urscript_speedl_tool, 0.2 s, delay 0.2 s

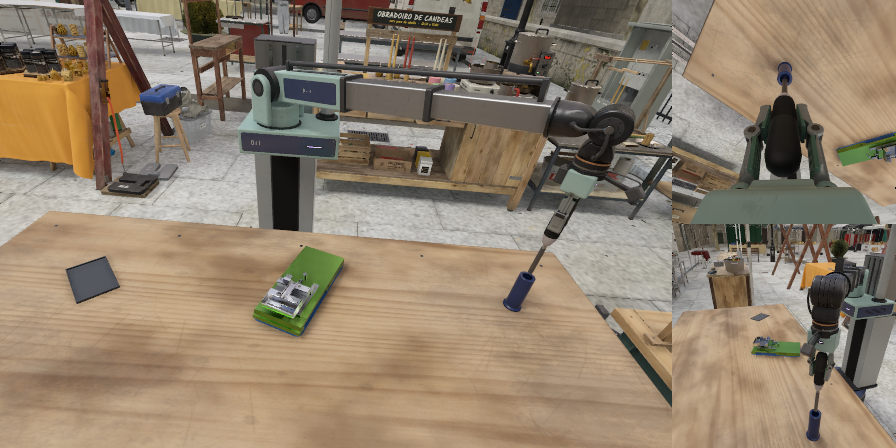R 547 403 643, 1 100 0, -73 1 -68, 32. Base. Camera 686, 4 57 82, 100 -8 0

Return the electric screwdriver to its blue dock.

speedl(in_tool([-0.002, -0.001, 0.056, 0.00, 0.00, 0.00]), a=5)
rq_move(255)
set_base([0.000, 0.000, 0.00])
